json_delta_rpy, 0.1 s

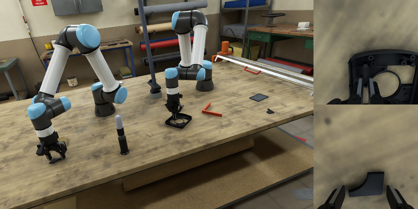R 479 -721 24, -1 0 -100, -39 -92 0, 66. L 398 -9 34, 9 0 -100, 81 58 7, 8. Camera 1444 -449 684, -85 27 -45, 34 94 -9

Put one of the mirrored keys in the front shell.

{"right": {"grip": 0.57}, "left": {"grip": 0.11}}
